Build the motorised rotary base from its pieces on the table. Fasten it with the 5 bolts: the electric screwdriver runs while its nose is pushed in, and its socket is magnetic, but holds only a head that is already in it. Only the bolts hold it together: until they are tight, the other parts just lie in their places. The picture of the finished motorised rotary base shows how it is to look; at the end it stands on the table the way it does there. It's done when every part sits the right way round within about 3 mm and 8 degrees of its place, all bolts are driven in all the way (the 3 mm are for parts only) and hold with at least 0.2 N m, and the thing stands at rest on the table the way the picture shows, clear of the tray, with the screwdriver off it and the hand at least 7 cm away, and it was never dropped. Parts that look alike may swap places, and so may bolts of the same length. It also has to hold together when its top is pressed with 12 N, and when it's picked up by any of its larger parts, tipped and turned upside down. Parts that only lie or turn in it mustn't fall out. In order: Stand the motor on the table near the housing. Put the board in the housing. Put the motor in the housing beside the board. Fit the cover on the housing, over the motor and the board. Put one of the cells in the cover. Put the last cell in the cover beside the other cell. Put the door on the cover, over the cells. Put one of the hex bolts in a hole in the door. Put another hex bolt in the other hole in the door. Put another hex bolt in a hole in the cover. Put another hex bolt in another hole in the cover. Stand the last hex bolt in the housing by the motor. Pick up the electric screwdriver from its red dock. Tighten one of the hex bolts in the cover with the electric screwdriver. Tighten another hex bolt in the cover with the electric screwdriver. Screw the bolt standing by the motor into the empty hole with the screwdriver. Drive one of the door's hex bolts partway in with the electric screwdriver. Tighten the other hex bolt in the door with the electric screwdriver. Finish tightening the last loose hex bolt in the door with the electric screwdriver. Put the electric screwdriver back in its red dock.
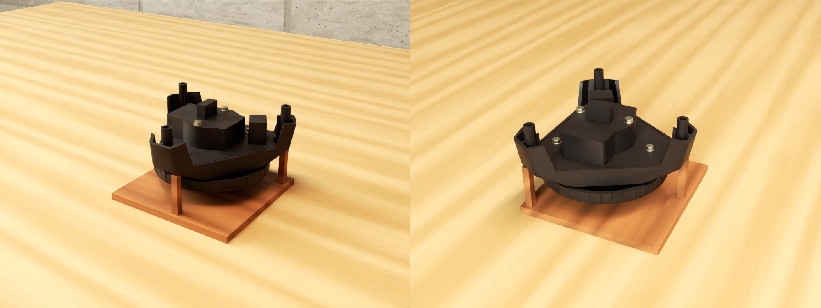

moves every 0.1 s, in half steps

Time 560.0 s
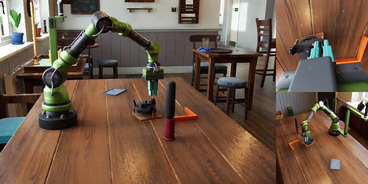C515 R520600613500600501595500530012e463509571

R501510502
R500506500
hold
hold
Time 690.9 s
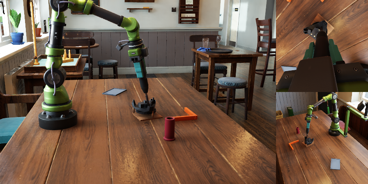C515 R505569587520598508468514406036e420489572

R499500498
hold
hold
R504496502498500501500
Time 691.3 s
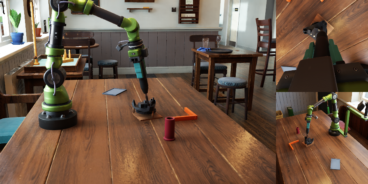C515 R505570586520598508468514406036e420489572

R508494504496500505500
R511496504498500507500
R511496504498500507500
R511496504498500507500
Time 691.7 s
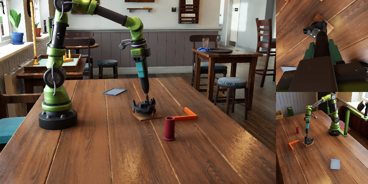C515 R507569587515599506468511406036e425490572

R512496506496500508500
R512496506496500508500
R511496504498500507500
R512498503498500507500
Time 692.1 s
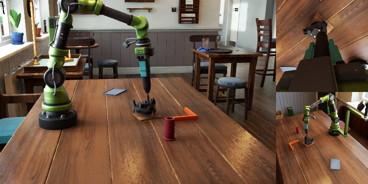C515 R510569588509600503467506406036e431491574

R512498503498500507500
R511496504498500507500
R511496504498500507500
R511498504498500507500
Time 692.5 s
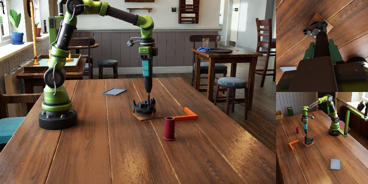C515 R512568589503600501467502406036e436493575

R509500505496500505500
R508500504498500504500
R504500502
hold
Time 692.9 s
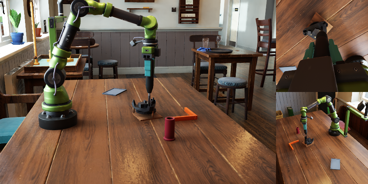C515 R514569590499600500467499406036e440495575

R500500500
hold
hold
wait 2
R500504500
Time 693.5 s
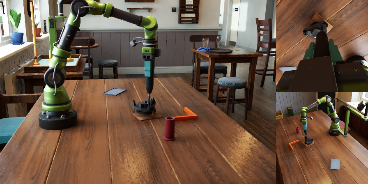C515 R514569590500600500467500406036e440494575

R500510500
R501512502
R501510502
hold
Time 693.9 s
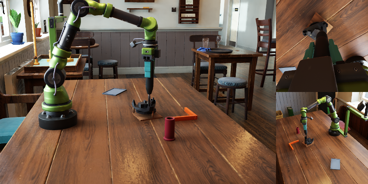C515 R514570590499600499467499406036e440495576

R500508500
R500510500
hold
hold
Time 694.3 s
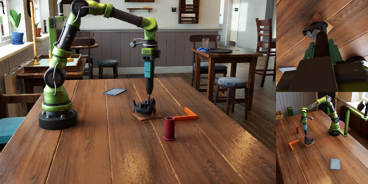C515 R514571590499600500467499406036e440495576

R500510500
R501512502
hold
hold
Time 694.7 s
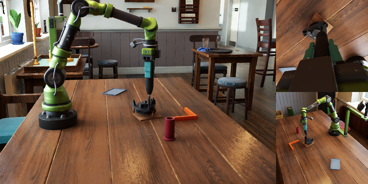C515 R514571590499600499467499406036e440495576

R500510500
hold
hold
hold
